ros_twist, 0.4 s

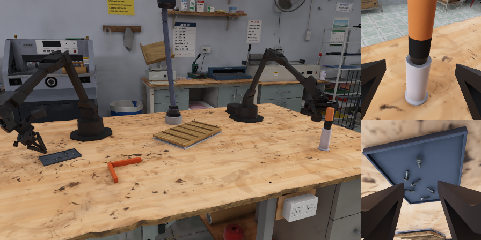R 327 -653 810, -9 58 -81, -99 -16 0, 30. L 548 558 898, 77 -54 -34, -58 -82 0, 63. Camera 1417 -471 1230, -90 33 -29, 34 94 1

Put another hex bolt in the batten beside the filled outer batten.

right_twist: {linear: {x: 0.001, y: -0.001, z: -0.017}, angular: {x: 0.00, y: -0.01, z: 0.00}}
right_gripper: {position: 0.014}
left_twist: {linear: {x: 0.000, y: 0.000, z: 0.000}, angular: {x: 0.00, y: 0.00, z: 0.00}}
left_gripper: {position: 0.063}
